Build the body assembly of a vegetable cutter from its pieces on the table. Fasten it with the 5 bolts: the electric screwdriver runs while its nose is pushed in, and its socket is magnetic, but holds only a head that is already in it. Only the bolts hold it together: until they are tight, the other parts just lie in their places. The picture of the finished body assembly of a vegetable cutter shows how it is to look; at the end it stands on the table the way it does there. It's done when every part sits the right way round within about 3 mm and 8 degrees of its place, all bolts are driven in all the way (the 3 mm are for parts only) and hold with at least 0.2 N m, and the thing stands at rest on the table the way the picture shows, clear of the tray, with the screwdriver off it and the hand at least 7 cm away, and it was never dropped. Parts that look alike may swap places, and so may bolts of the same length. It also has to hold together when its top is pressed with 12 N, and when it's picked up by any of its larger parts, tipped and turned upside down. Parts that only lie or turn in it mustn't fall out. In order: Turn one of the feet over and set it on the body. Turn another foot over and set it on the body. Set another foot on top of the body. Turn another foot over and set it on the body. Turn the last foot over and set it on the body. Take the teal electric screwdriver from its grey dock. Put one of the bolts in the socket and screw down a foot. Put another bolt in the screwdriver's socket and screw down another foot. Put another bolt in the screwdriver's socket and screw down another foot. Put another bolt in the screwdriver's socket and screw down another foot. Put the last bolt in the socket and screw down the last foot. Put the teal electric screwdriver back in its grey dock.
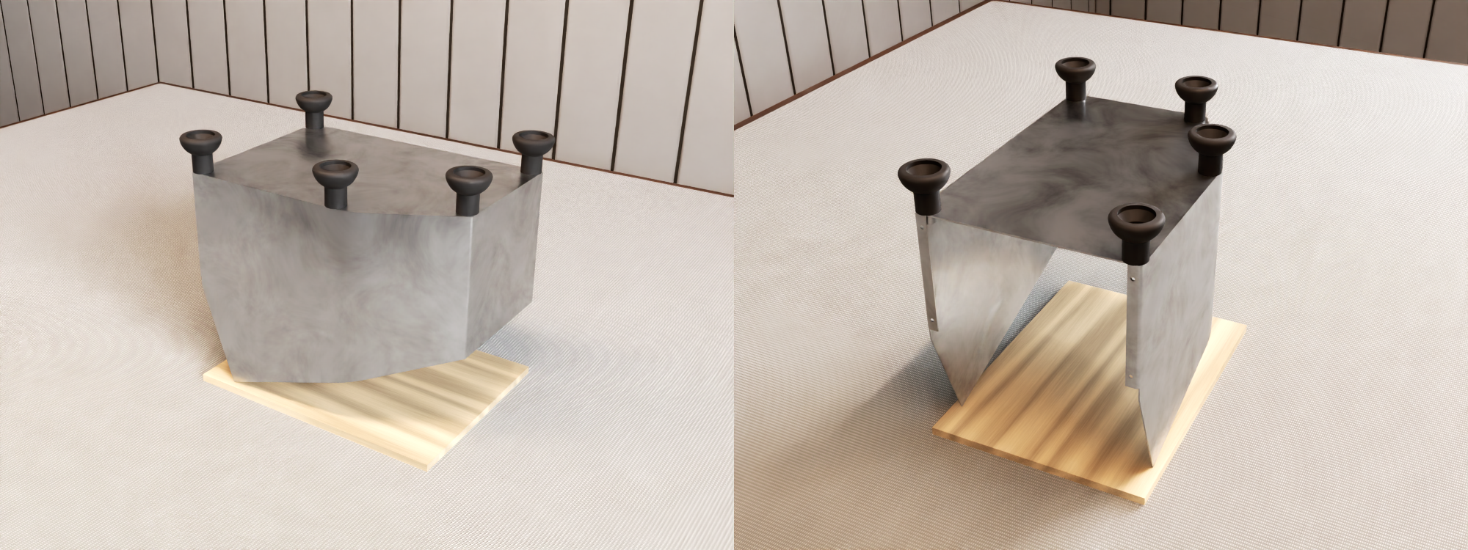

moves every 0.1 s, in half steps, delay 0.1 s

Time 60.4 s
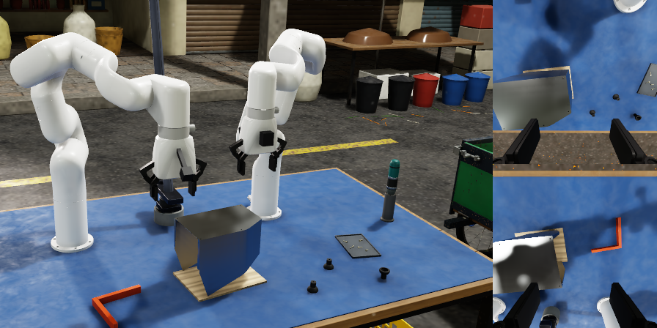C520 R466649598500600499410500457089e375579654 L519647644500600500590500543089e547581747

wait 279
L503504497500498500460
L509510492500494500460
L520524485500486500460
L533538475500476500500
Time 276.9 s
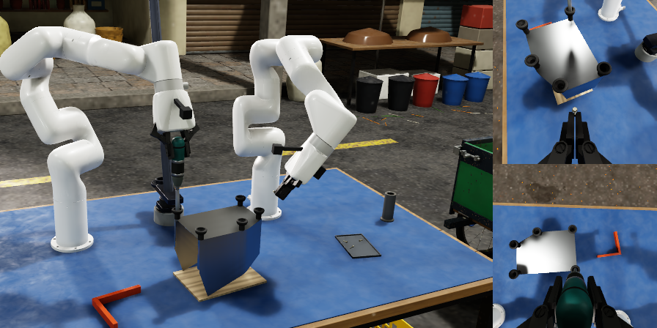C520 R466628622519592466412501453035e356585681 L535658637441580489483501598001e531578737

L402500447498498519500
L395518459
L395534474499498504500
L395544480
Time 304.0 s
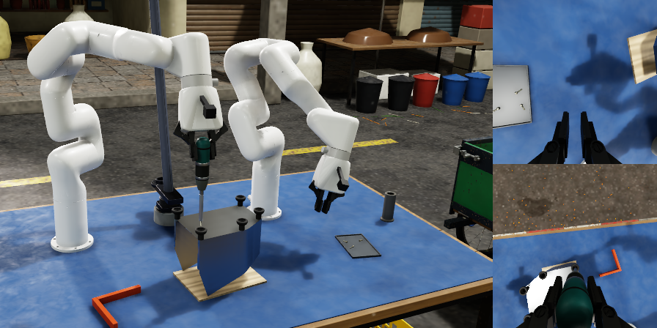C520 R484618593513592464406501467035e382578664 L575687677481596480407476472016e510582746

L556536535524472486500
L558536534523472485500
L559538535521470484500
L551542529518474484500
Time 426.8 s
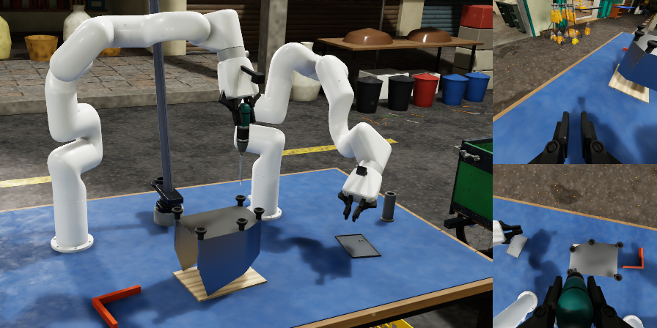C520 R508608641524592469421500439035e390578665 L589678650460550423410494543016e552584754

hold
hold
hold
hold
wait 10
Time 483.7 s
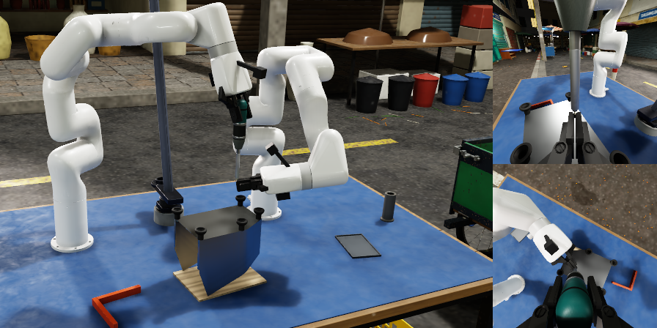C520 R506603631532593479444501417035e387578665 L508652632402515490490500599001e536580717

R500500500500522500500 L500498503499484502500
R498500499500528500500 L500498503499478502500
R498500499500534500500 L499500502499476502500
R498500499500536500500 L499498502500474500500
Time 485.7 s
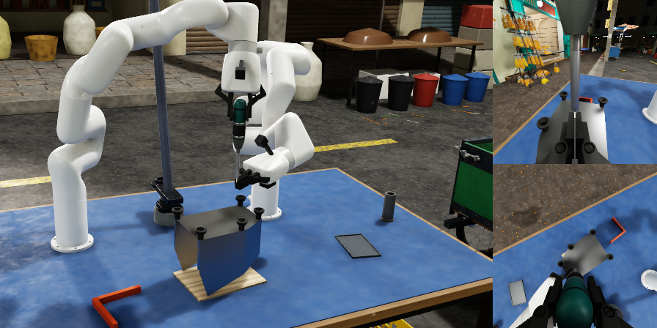C520 R505603630500592462400501504035e408583659 L507651634432515428427500569001e530583762

hold
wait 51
L498500499500500500514
L498500499500500500510
hold
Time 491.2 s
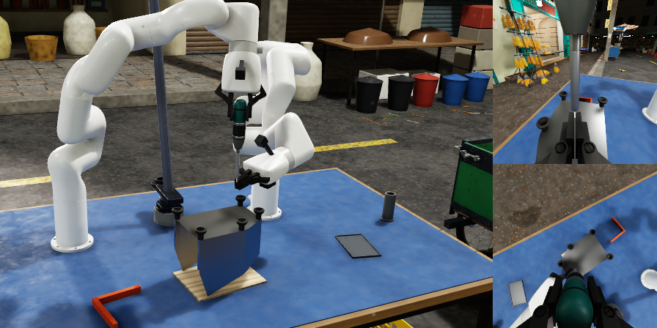C520 R505603630499592462400501504035e408583659 L507651634432515428427500569001e530583762

hold
hold
R500492500500498500500 L505494504503500500500
R503486500500494500500 L508482509508500499500
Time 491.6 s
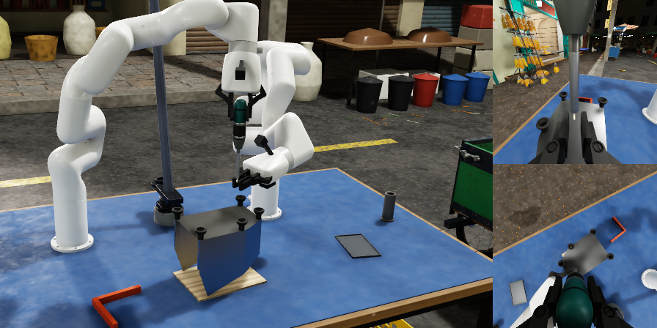C520 R505603630500593462400501504035e408583659 L507651633432515428427500569016e530583762

R508492499500484500500 L514462514518502497500
R517504498500474500500 L522446518528502494500
R520512498500466500500 L536440516535502492500
R521512499498462499500 L547446515538502492500
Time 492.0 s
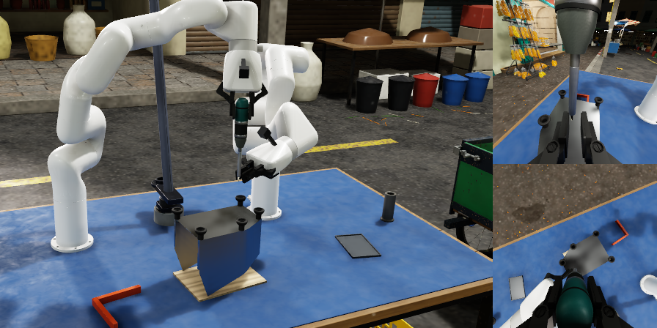C520 R507602630503593462400501493035e407583659 L510645636432525431428493569016e529587771

R521510496498460499500 L562462506540502491500
R522512498500460500500 L575482496540502491500
R522512495500460500500 L590506480542502493500
R522514498501460498500 L600524468540500491500
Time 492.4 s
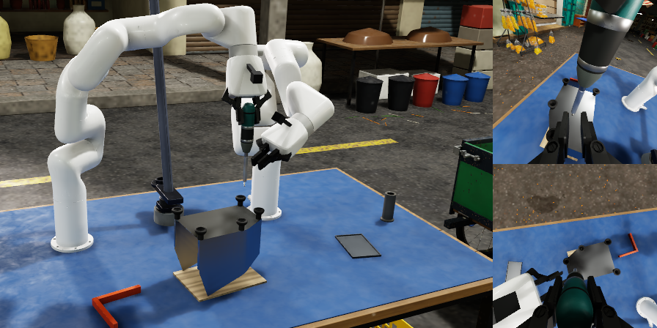C520 R512606629515593465407501463035e402581659 L524636637434548443428477565016e525585766

R522512498500462497500 L607534463538500492500
R522514498500460497500 L613532462535500492500
R522514498500460500500 L615534462532498492500
R522512495500460500500 L605532462529500493500
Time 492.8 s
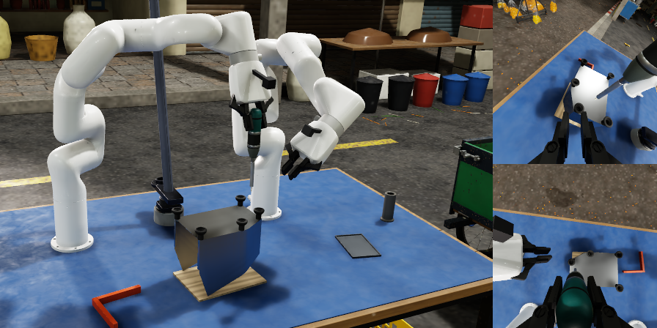C520 R516608629523592470419501441035e400580659 L544642631437563456426466558016e530579748

R522512498500462500500 L599530464526500493500
R521514496500462497500 L589528463523498493500
R517520498500470497500 L567520471518498494500
R510530498500478500500 L542512480511498496500
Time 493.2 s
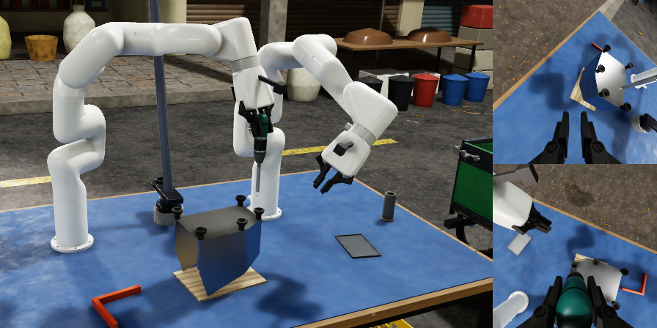C520 R521612628532592478441501419035e399580659 L566648622441575469423459549016e539580722

R503532500 L522504489504500498500
R502522501500496500500
R502508501 L500500500
hold
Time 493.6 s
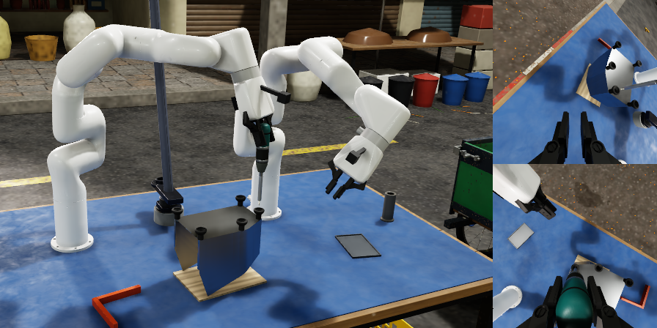C520 R522618628533592480447501415035e398580659 L570650621442576472423459548016e540580719

hold
hold
hold
hold
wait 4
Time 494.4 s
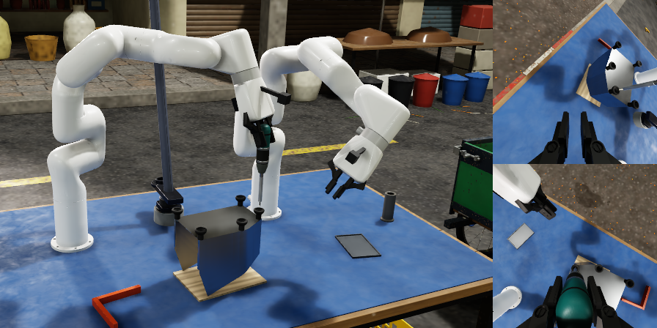C520 R522618628533592480447501415035e399580659 L569649621442576472423459548016e540580719

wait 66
R499502502 L495500503
R497512503 L487502513501498498500
R497522500 L470502527503494497500
R498528499 L452504544503492497500
R498526499 L432506558503490497500
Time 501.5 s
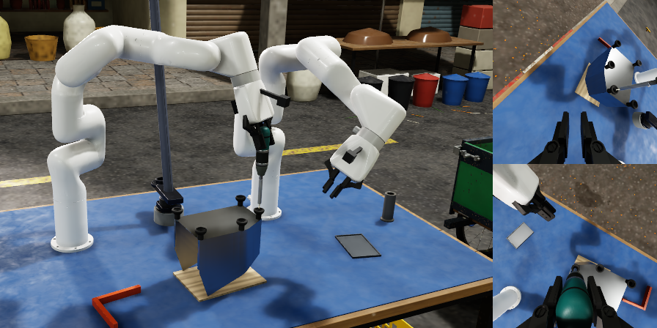C520 R522621628533592480447501415035e398580659 L567650623443577471421459546016e538579723

R500518500 L423510567504488495500
R500508500 L418508570502486494500
L420508571502486494500
L421510570502486494500
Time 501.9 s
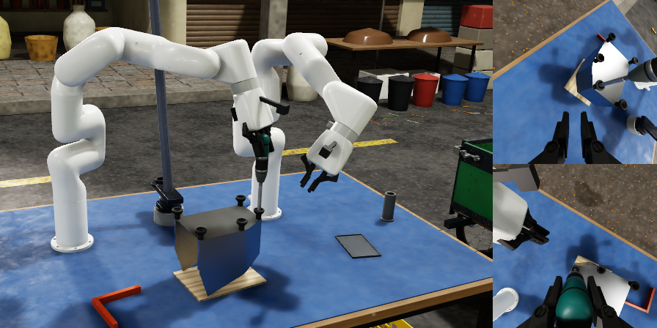C520 R522625628533592480447501415035e397580659 L552651636447579468417460539016e531579745

L417510564502486494500
L410512561501486493500
L408510554498486490500
L407512546497486487500
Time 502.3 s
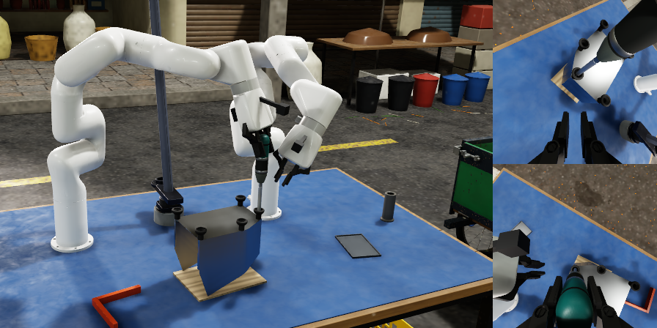C520 R522625628533592480447501415035e397580659 L534653650454581464412464530016e521587769

L401512536495486483500
L402512526492486481500
L401510518489486478500e480582569
L399510511486486479500
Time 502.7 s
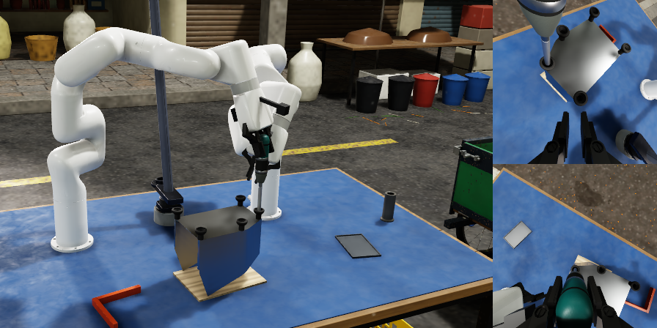C520 R522625628533592480447501415035e397580659 L512656658470585456405477520016e512607791

L394510507486486479500
L399512491486486479500
L405514468488488480500e461490479
L425520440491492485500
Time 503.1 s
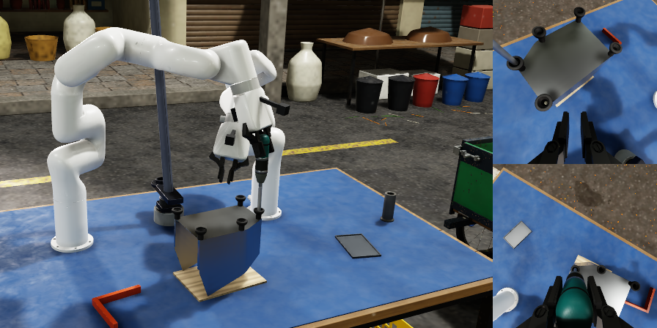C520 R522625628533592480447501415035e397580659 L494658658487584447401492512016e511614796

L454522417495496493500
L475520403
L485518398
L489522414
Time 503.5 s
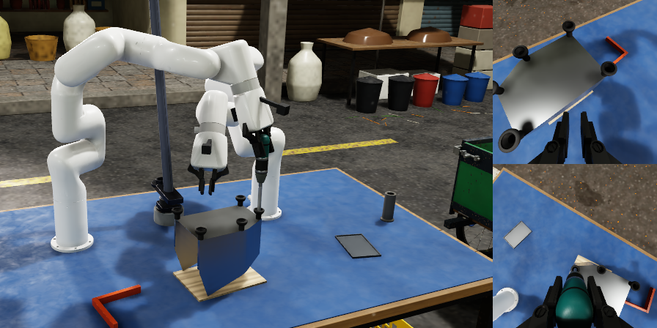C520 R522625628533592480447501415035e397580659 L484663643496582443400500507016e500601780

L496530441
L497532469e495478449
L498524480497500500500
L499514489
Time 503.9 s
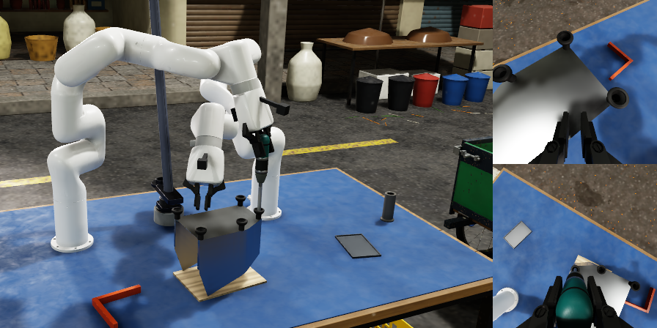C520 R522625628533592480447501415035e397580659 L482669630496582443400500507016e496592762

L503510493
L503510497
hold
hold
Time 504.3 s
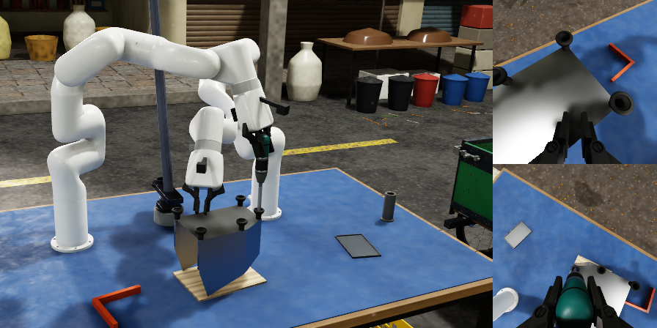C520 R522625628533592480447501415035e397580659 L482670629496581442400500507016e496591760

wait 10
R499502502
R499506502
R499506502
hold
hold
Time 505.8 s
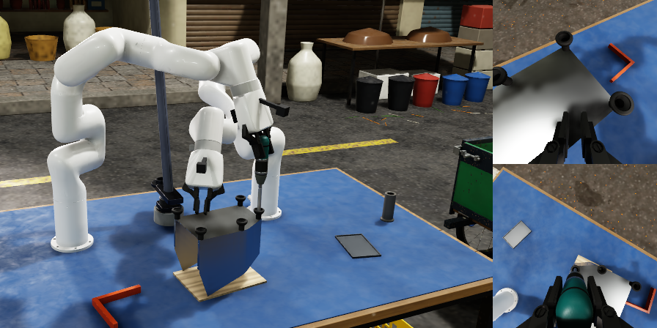C520 R522626628533592480447501415035e397580659 L482670629496581442400500507016e496591760

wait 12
R500500500
R500502500
R499504502
R500504500
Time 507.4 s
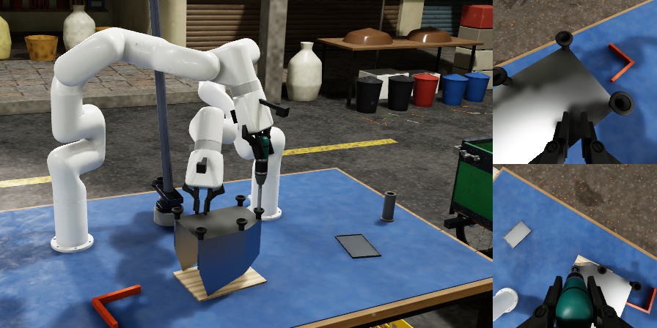C520 R522627628533592480447501415035e397580659 L482670629496581442400500507016e496591760

R500502500
R500502500
hold
R503498503
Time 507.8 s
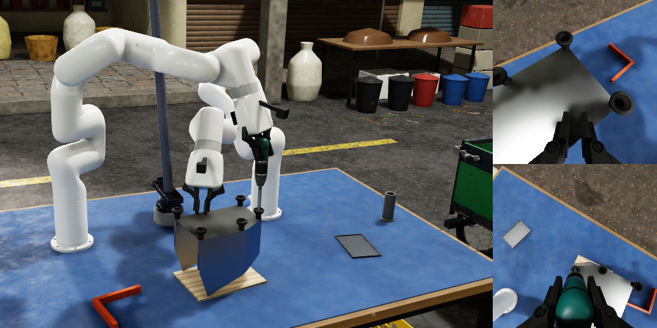C520 R522628628533592480447501415035e397580659 L482670629496581442400500507016e496591760

R500498503
R496498502
R496500499
R499500494
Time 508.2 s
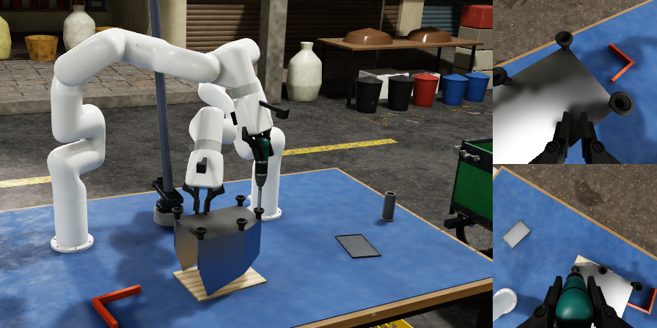C520 R522628629533592480447501415035e397580660 L482670629496581442400500507016e496591760

R504500495
R504500501
R501498506
R496500505
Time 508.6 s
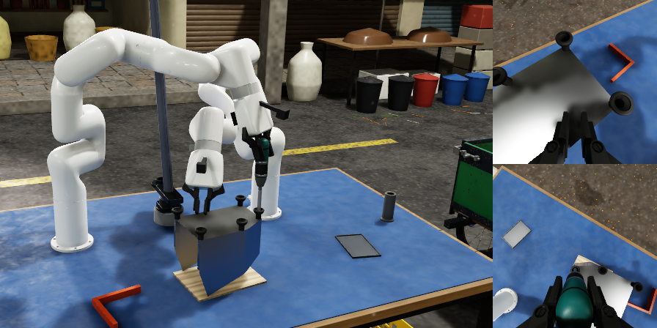C520 R522628628533592480447501415035e397580659 L482670629496581442400500507016e496591760

R496500502
R498500496
R501500496
R504500501
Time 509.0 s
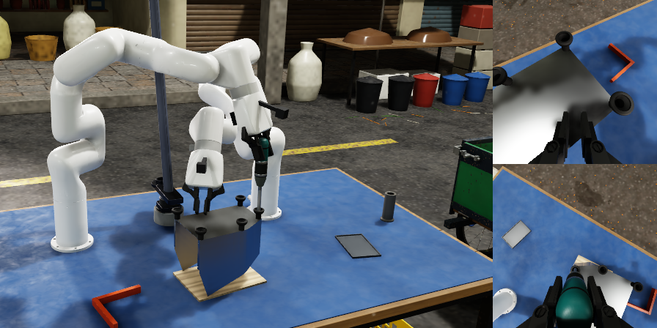C520 R522628628533592480447501415035e397580660 L482670629496581442400500507016e496591760

hold
R498500506
R496500502
R498500496
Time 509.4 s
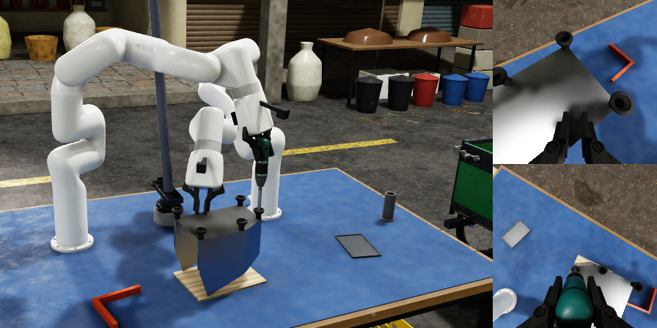C520 R522628628533592480447500415035e397580659 L482670629496581442400500507016e496591760

hold
R503500500
hold
R500500503
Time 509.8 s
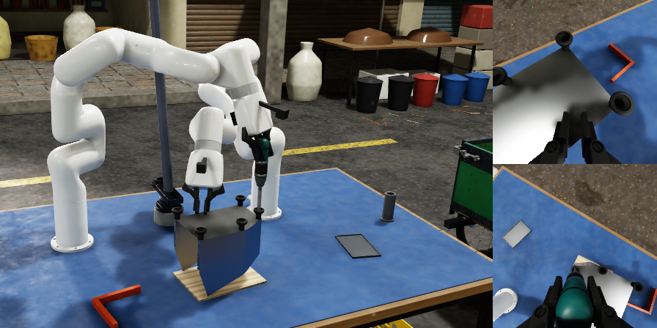C520 R522628628533592480447501415035e397580659 L482670629496581442400500507016e496591760

R497500500
hold
hold
hold
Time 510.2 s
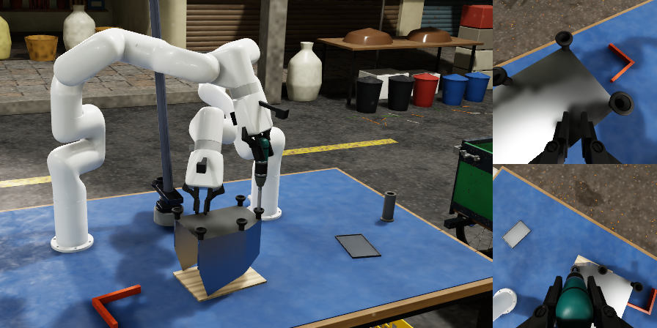C520 R522628628533592480447501415035e397580660 L482670629496581442400500507016e496591760

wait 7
R500504500
R500508500
R500510500
R500512500
hold
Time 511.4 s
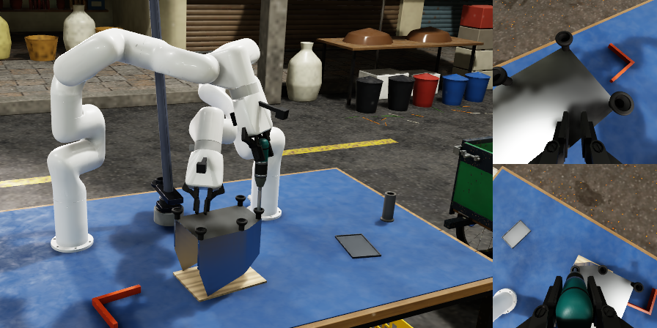C520 R522628628533592480447501415035e397580660 L482670629496581442400500507016e496591760

R500512500
R500512500
hold
R500512500
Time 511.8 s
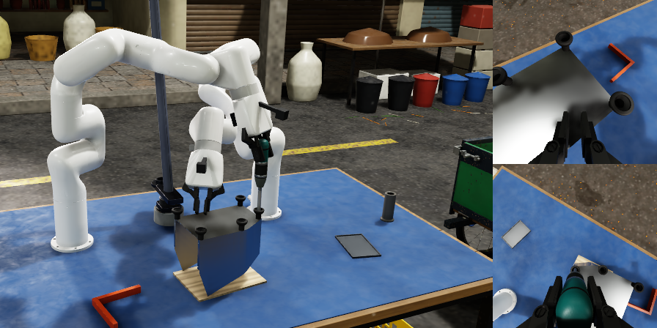C520 R522628628533592480447501415035e397580660 L482670629496581442400500507016e496591760

hold
hold
hold
hold
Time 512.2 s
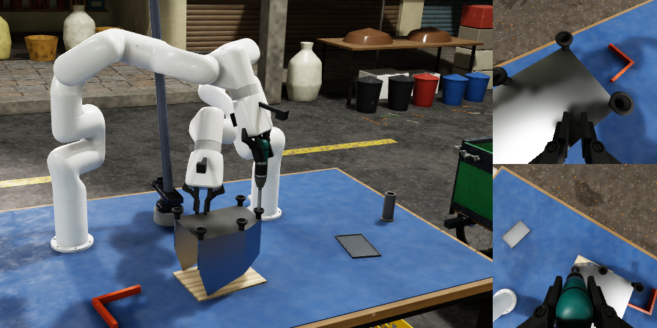C520 R522629628533592480447501415035e397580660 L482670629496581442400500507016e496591760

R500512500
hold
hold
R500512500
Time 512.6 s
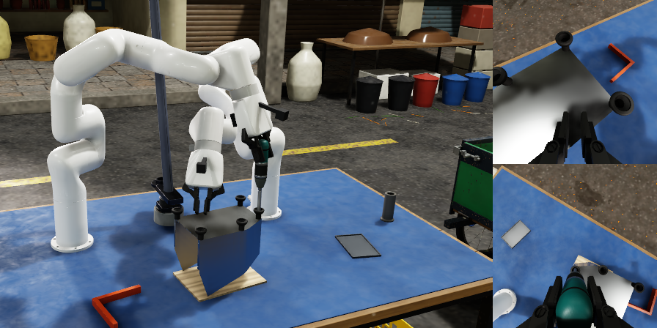C520 R522629628533592480447501415035e397580660 L482670629496581442400500507016e496591760

hold
hold
R500512500
R500514500
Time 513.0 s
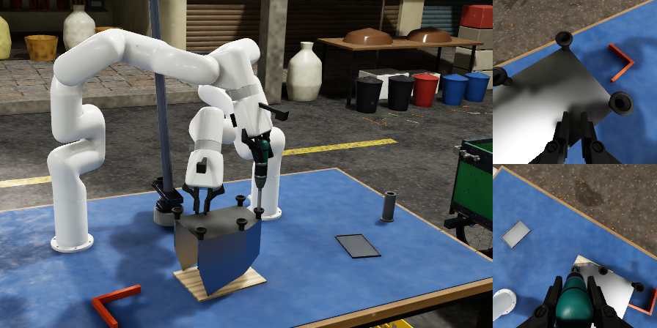C520 R522629628533592480447501415035e397580660 L482670629496581442400500507016e496591760

hold
hold
hold
hold
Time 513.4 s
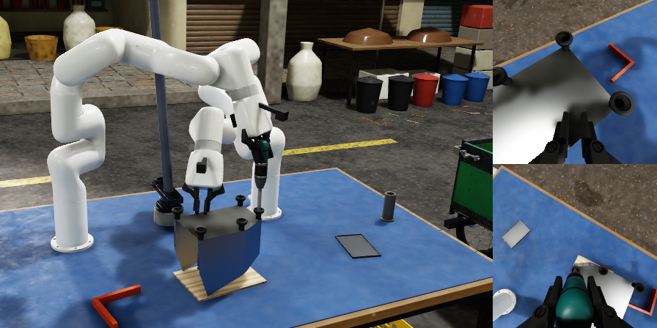C520 R522629628533592480447501415035e397580660 L482670629496581442400500507016e496591760

hold
R500514500
hold
hold
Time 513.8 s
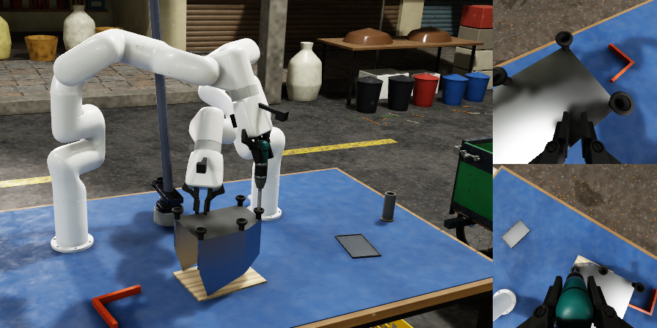C520 R522629628533592480447501415035e397580660 L482670629496581442400500507016e496591760

hold
hold
hold
R500514500
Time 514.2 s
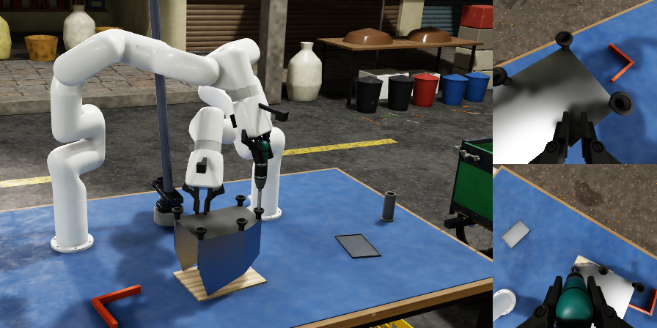C520 R522629628533592480447501415035e397580660 L482670629496581442400500507016e496591760

hold
hold
hold
hold
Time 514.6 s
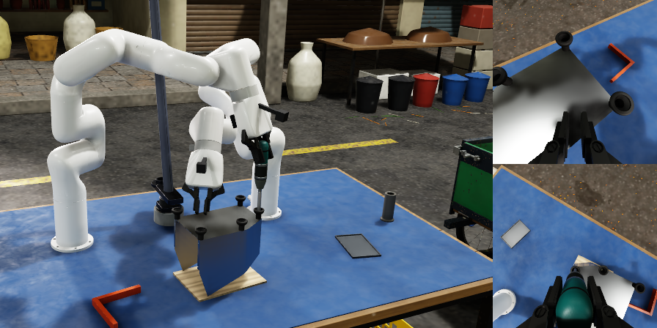C520 R522630628533592480447501415035e397580660 L482670629496581442400500507016e496591760

R500514500
hold
hold
hold
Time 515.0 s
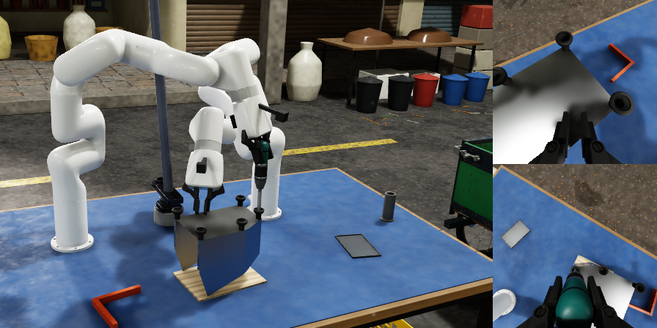C520 R522630628533592480447501415035e397580660 L482670629496581442400500507016e496591760

hold
R500514500
hold
hold
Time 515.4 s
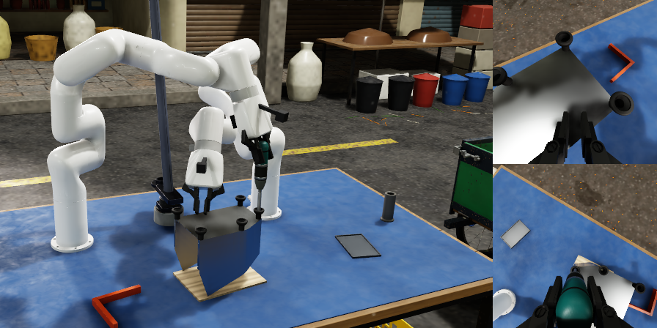C520 R522630628533592480447501415035e397580660 L482670629496581442400500507016e496591760

hold
R500514500
hold
hold
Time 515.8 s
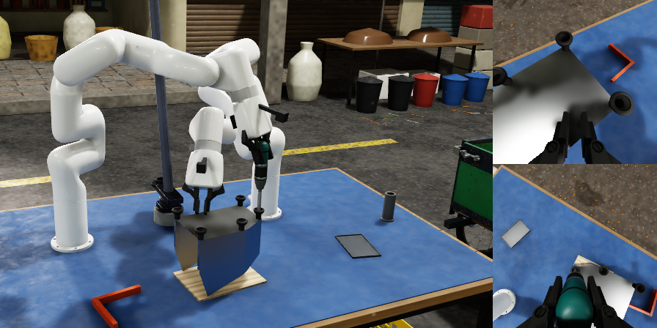C520 R522630628533592480447501415035e397580660 L482670629496581442400500507016e496591760

hold
hold
hold
R500514500
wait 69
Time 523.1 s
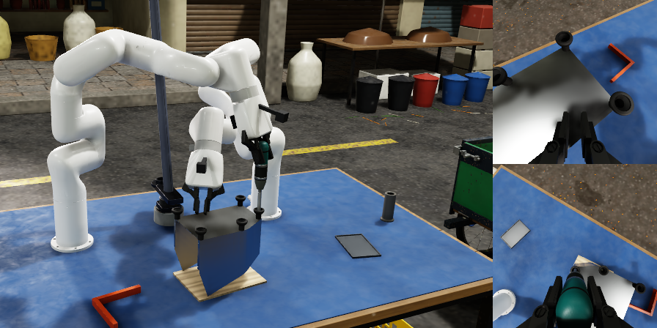C520 R522630628533592480447501415035e397580660 L482670629496581442400500507016e496591760

hold
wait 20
R500510500
R500504500
R500498500
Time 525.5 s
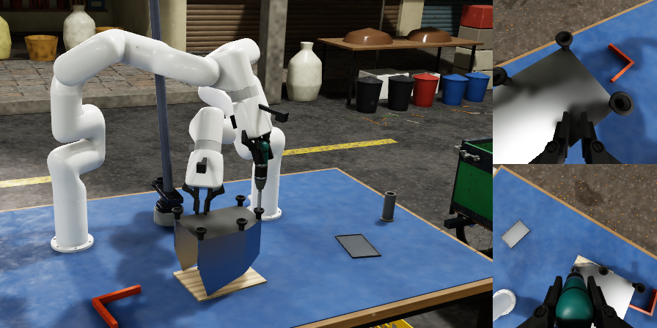C520 R522630628533592480447501415035e397580660 L482670629496581442400500507016e496591760

R499494502
R499490502
R499486502 L503510500
R499470502
